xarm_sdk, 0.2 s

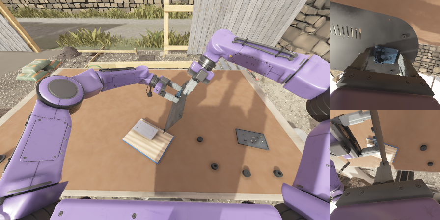R 518 -88 239, -25 46 -85, -22 -88 -42, 1. L 577 -55 171, -22 -89 -41, 97 -24 0, 80. Base. Camera 128 2 580, 64 1 -77, 2 -100 0
right.set_servo_cartesian([518.0, -87.7, 239.4, -153.8, 18.7, -4.8])
right.set_gripper_position(8)
left.set_servo_cartesian([576.6, -55.5, 171.3, 179.9, 65.9, 76.2])
left.set_gripper_position(722)
base.move(0.0, 0.0, 0.0)

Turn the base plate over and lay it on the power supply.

right.set_servo_cartesian([517.2, -87.8, 241.2, -153.4, 18.8, -4.7])
right.set_gripper_position(0)
left.set_servo_cartesian([577.1, -50.0, 173.6, 179.9, 65.8, 76.2])
